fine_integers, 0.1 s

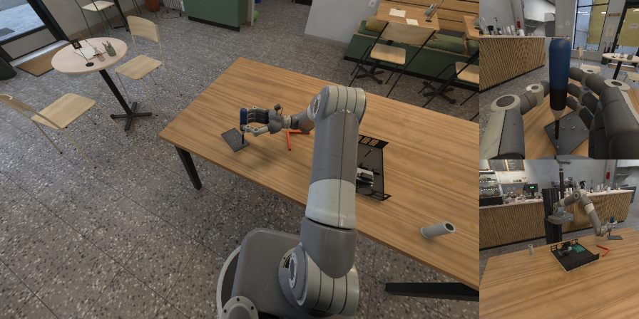R 619 275 175, -20 98 -3, 98 20 -3, 26, tips 0 -26 176, 30 22 177, 0 23 177, -30 23 178. Base. Head 12 56. Camera 10 172 787, 55 12 -83, 21 -98 0
61892,27477,17460,-10892,-13066,-10253,2593,0,-2629,17562,3034,2238,17727,0,2295,17742,-3034,2342,17789,0,0,0,2093,9771

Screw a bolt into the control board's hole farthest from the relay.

62131,27329,17644,-10781,-13159,-10254,1133,0,-295,16674,3034,880,17258,0,977,17286,-3034,895,17300,0,1,-1,2091,9771
